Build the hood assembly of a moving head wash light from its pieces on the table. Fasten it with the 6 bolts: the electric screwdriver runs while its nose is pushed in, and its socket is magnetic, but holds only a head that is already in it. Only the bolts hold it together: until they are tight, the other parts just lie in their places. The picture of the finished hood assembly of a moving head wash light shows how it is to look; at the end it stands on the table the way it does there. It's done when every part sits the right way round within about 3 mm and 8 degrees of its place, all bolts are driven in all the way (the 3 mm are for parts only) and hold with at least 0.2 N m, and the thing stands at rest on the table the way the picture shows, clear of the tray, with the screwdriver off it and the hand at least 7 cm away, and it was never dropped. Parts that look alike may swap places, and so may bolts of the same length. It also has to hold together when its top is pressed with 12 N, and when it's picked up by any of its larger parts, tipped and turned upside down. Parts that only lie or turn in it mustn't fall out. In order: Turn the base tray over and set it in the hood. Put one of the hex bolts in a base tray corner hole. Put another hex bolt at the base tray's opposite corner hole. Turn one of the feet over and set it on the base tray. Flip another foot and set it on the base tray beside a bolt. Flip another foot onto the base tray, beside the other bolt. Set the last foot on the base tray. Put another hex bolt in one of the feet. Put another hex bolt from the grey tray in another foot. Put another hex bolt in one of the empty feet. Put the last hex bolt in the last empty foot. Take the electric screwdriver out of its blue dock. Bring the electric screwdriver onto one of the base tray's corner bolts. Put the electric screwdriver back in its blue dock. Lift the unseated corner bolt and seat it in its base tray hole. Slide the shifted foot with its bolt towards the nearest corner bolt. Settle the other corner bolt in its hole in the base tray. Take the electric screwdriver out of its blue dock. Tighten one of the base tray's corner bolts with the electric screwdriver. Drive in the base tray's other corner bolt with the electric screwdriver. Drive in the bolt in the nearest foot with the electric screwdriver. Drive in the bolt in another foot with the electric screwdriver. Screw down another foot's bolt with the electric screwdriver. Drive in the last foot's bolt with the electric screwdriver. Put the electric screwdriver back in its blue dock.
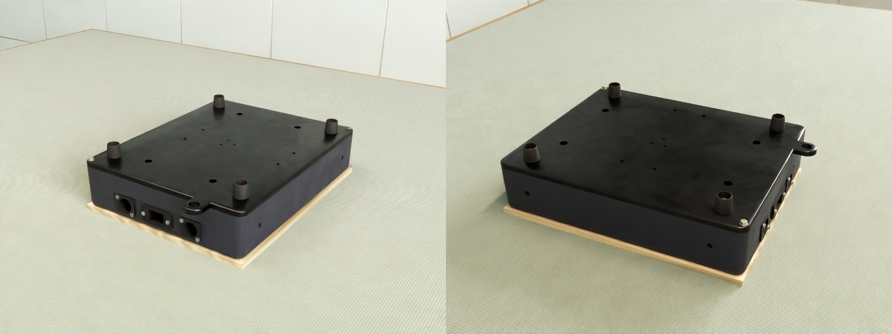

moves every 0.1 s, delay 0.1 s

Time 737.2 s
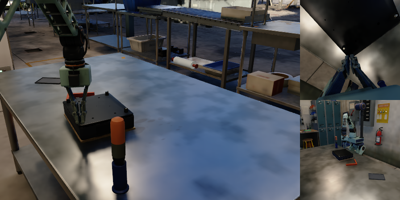C522 R439608475499600493600501509004e432488409

hold
hold
hold
hold
hold
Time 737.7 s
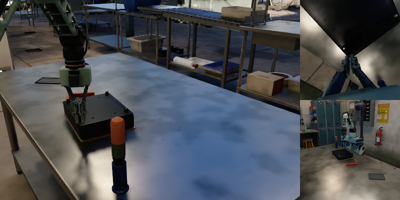C522 R439608475499600493600501509004e432488409

hold
hold
hold
hold
hold
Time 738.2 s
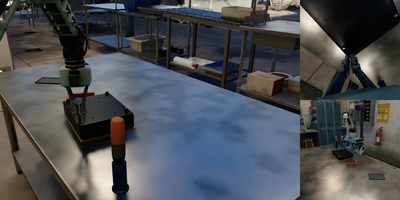C522 R439608475499600493600501509004e432488409

hold
hold
hold
hold
hold
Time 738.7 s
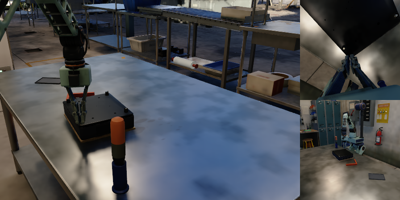C522 R439608475499600493600501509004e432488409

hold
hold
hold
hold
hold
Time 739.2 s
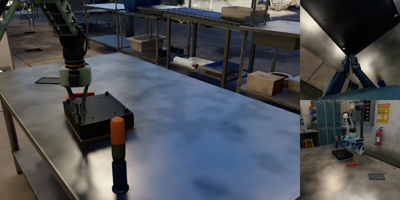C522 R439608475499600493600501509004e432488409

hold
hold
hold
hold
hold
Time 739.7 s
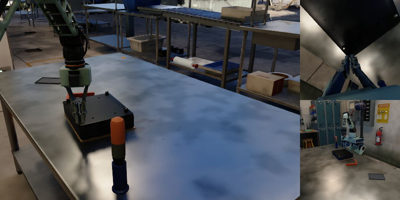C522 R439608475499600493600501509004e432488409

hold
hold
hold
hold
hold
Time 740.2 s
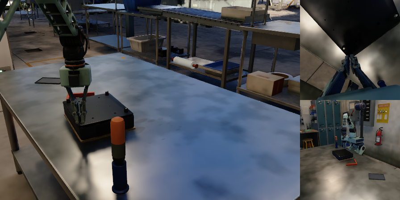C522 R439608475499600493600501509004e432488409

hold
hold
hold
hold
hold
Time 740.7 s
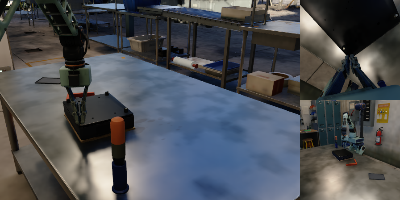C522 R439608475499600493600501509004e432488409

hold
hold
hold
hold
hold
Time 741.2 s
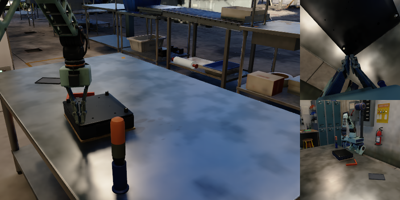C522 R439608475499600493600501509004e432488409

hold
hold
hold
hold
hold
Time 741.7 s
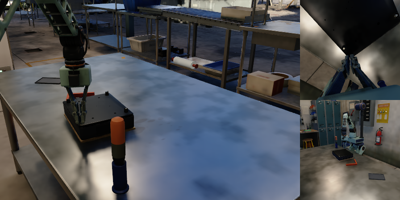C522 R439608475499600493600501509004e432488409

hold
hold
hold
hold
hold
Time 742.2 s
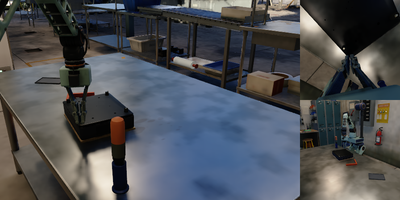C522 R439608475499600493600501509004e432488409

hold
hold
hold
hold
hold
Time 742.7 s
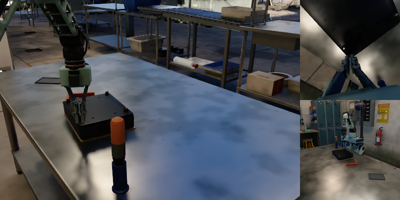C522 R439608475499600493600501509004e432488409

hold
hold
hold
hold
hold
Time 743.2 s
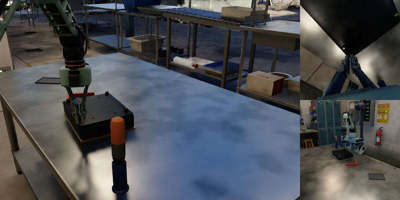C522 R439608475499600493600501509004e432488409

hold
hold
hold
hold
hold
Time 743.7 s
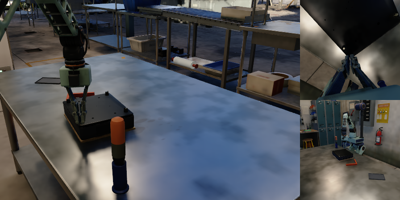C522 R439608475499600493600501509004e432488409

hold
hold
hold
hold
hold
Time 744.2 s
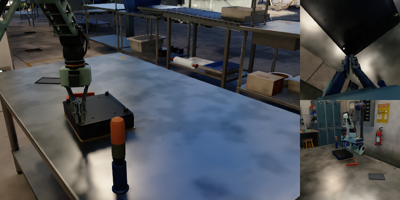C522 R439608475499600493600501509004e432488409

hold
R500499500
R500498500
R500497500
R500497500
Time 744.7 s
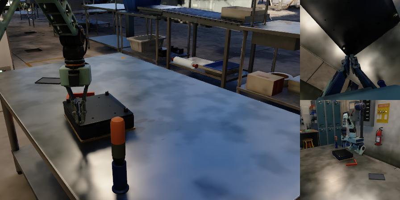C522 R439608475499600493600501509004e432488408

R500497500
R500497500
R499497500
R499495500
R500493500
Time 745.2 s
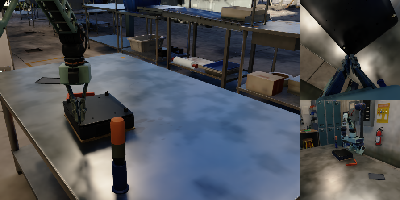C522 R439606475499600493600501509004e432487408

R501491500
R501491501
R500492501
R500494500
R500496500
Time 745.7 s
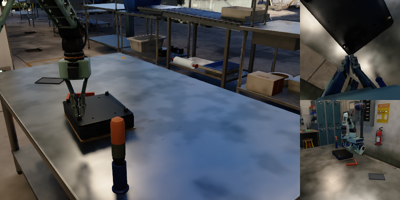C522 R439602475499600493600501509004e431486406

hold
R500500500
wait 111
R500498500
R500495500
R500493500
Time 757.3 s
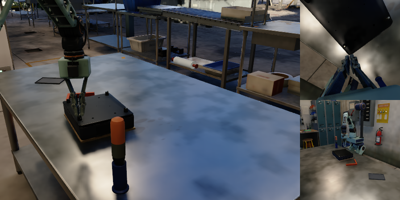C522 R440601475499600493600501509004e431485405

R500492500
R500492500
R499493500
R499494500
hold
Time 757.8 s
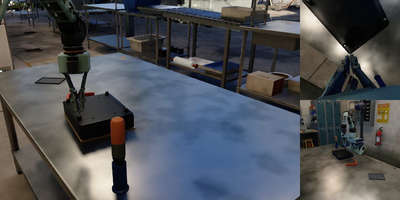C522 R439597475499600493600501509004e430484404

hold
hold
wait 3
B500503500
B500508500
B500514500
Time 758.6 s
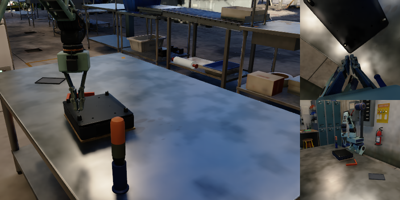C522 R439596475499600493600501509004e429484404

B500518500
B500523500
B500527500
B500531500
B500533500
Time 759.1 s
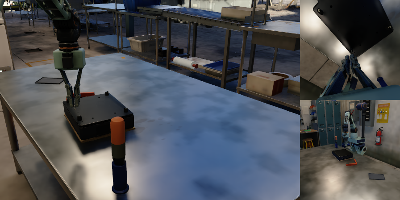C522 R434596482499600493600501509004e423484413

B500535500
B500536500
B500535500
B500535500
B500533501
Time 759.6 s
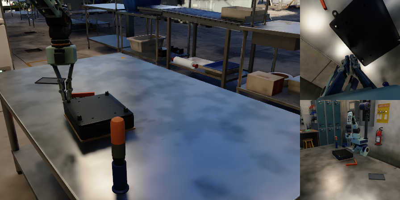C522 R422596499499600493600501509004e412484428

B500531501
B500527500
B500522500
B500518500
B500513500
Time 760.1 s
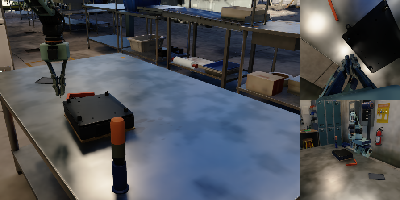C522 R412596512500600493600501509004e402484441

B500508500
hold
hold
hold
hold
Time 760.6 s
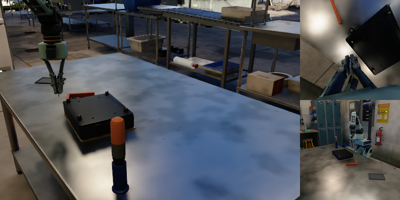C522 R410596515499600493600501509004e400484444

hold
hold
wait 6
R502500503500499500500
R505500508501497500500
R509500515501495500500
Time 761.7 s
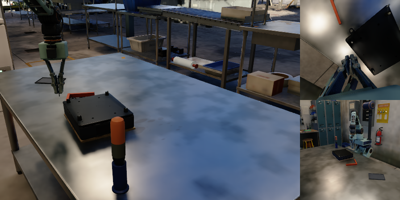C522 R410596516499600493599501510004e400484445

R514501524502492500500
R519503533502488500500
R523505539503486500500
R525508542503485501500
R525509542504486501500
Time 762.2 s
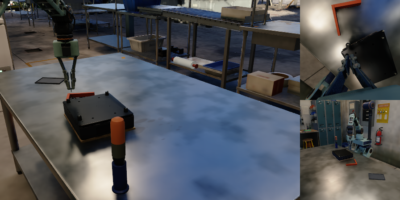C522 R420597533500600496595502530004e406493453

R521510536504488500500
R516510527503490499500
R510509518502493500500
R506508510
R503505504501499500500
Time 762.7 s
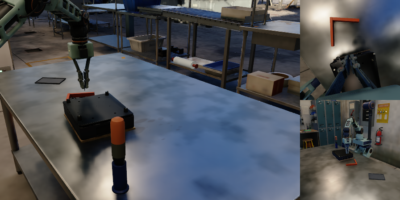C522 R428602547498600499588502547004e412508465

R501502501
hold
hold
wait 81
R500502500
R500505500
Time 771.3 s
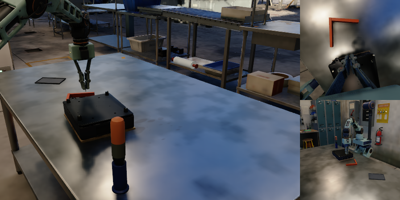C522 R429604548498600500588501547004e413510465

R499509499
R498511499500499499500
R498512499
R498511500
R499509499
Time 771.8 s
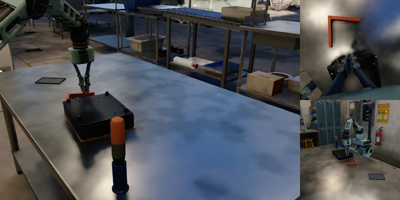C522 R428608548499600500588501548004e413510466

R500506499
R501505498
R501504498
R500502498
R500501498
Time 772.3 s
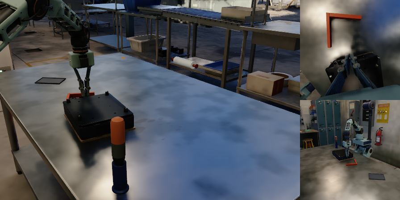C522 R428612547499600500588501548004e413511466

hold
R501500499
hold
hold
hold
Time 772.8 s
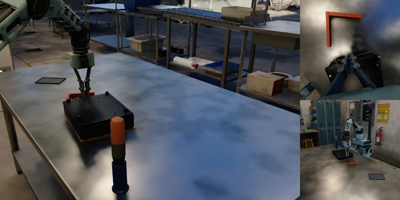C522 R429612547499600500588501548004e413511466

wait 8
R500500499
hold
R500500499
hold
R501500499
hold
hold
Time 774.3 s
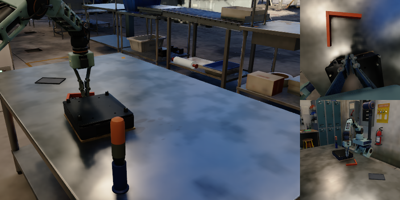C522 R429612546499600500588501548004e414510465

R501500499
hold
R501501498
hold
hold
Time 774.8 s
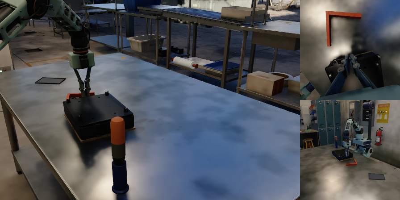C522 R429612546499600500588501548004e414510465

R500500500
hold
hold
hold
hold
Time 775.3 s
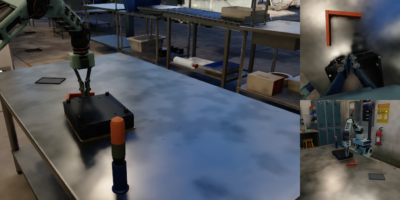C522 R429613546499600500588501548004e414510465

hold
hold
hold
hold
hold
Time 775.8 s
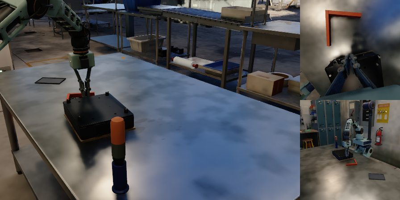C522 R429613546499600500588501548004e414510465

hold
hold
hold
hold
hold
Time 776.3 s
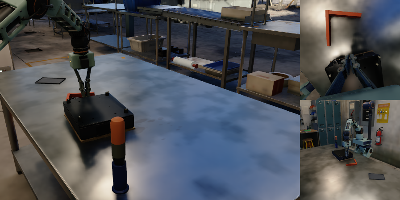C522 R429612546499600500588501548004e414510465

hold
hold
hold
hold
hold
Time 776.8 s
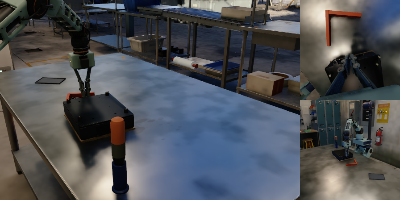C522 R429612546499600500588501548004e414510465

hold
hold
hold
hold
hold
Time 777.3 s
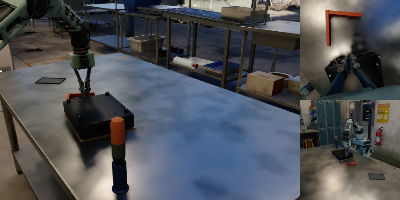C522 R429612546499600500588501548004e414510465

hold
hold
hold
hold
hold
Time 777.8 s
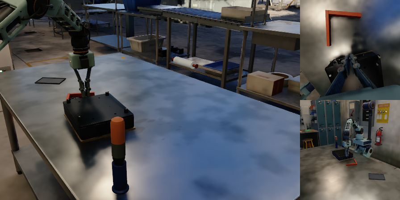C522 R429612546499600500588501548004e414510465

hold
hold
hold
hold
hold
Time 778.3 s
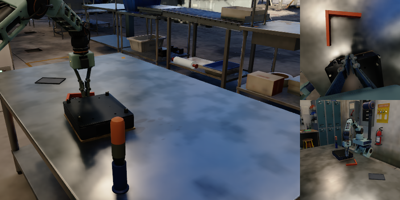C522 R429612546499600500588501548004e414510465

hold
hold
hold
hold
hold
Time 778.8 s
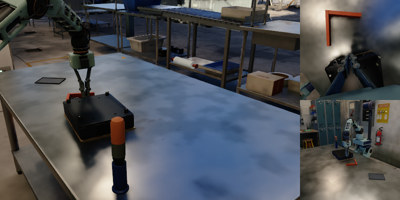C522 R429612546499600500588501548004e414510465

hold
hold
hold
hold
hold
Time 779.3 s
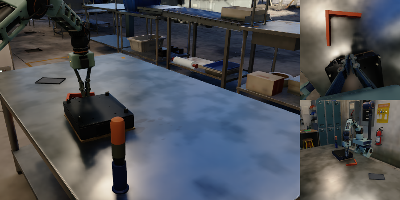C522 R429612546499600500588501548004e414510465

hold
hold
hold
hold
hold
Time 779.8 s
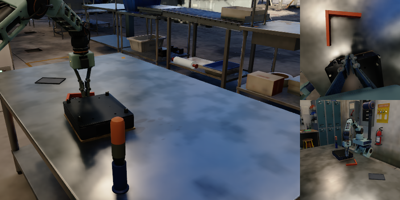C522 R429612546499600500588501548004e414510465

hold
hold
hold
hold
hold
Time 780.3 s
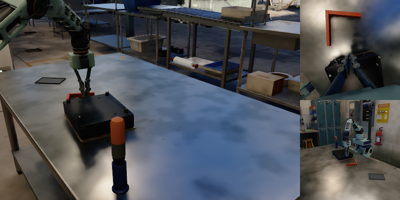C522 R429612546499600500588501548004e414510465

hold
hold
hold
hold
hold
